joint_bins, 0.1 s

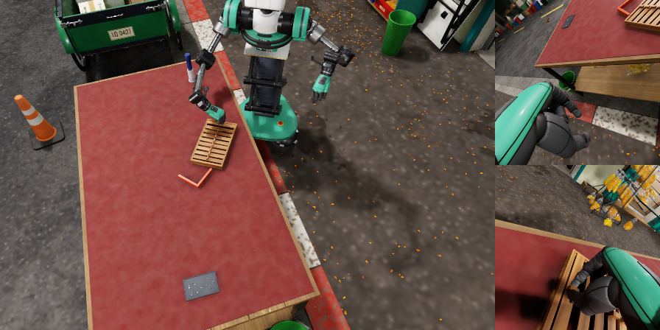R joints 63 24 -34 55 82 -85 -75, 613 -159 45, 1 9 -100, 6 99 9, 0, tips 15 38 124, 16 56 126, 6 44 65, -10 42 57, -21 41 52. L joints 54 61 -15 103 70 -88 7, 541 350 262, 0 -1 -100, -96 26 0, 14, tips 15 -26 124, 15 -67 126, 6 -43 75, -10 -40 66, -21 -39 59. Torso joints 204. Base. Camera 1896 303 1579, -55 -13 -83, -21 98 -2

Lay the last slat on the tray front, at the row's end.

128 128 128 128 128 128 128 20 128 126 128 128 128 128 128 127 129 128 127 130 128 128 130 128 128 128 128 128 128 128 38 128 128 128 128 128 128 128 128 128 128 128 128 128 128 128 128 128 128 128
